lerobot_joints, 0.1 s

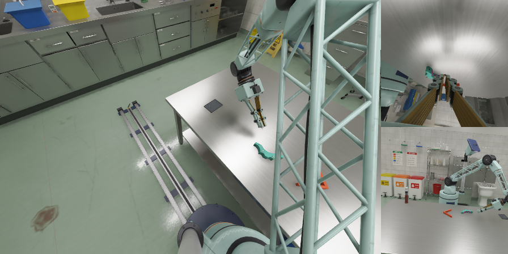R joints -33 52 94 -26 85 163, 620 198 78, -34 -75 -57, 91 -42 0, 6. Torso joints 8. Base. Head 38 56. Camera 36 254 666, 44 35 -83, 62 -79 0
{"j1.pos": -32.6, "j2.pos": 52.3, "j3.pos": 94.1, "j4.pos": -26.5, "j5.pos": 85.0, "j6.pos": 162.6, "grip.pos": 3, "t1.pos": 8.4, "forward.pos": 0.0, "left.pos": 0.0, "turn_left.pos": 0.0, "pan.pos": 38.1, "tilt.pos": 55.8}

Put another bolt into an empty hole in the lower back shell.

{"j1.pos": -32.5, "j2.pos": 52.4, "j3.pos": 94.0, "j4.pos": -26.3, "j5.pos": 85.0, "j6.pos": 162.5, "grip.pos": 3, "t1.pos": 8.4, "forward.pos": -7.2, "left.pos": -26.1, "turn_left.pos": 2.1, "pan.pos": 38.1, "tilt.pos": 55.8}
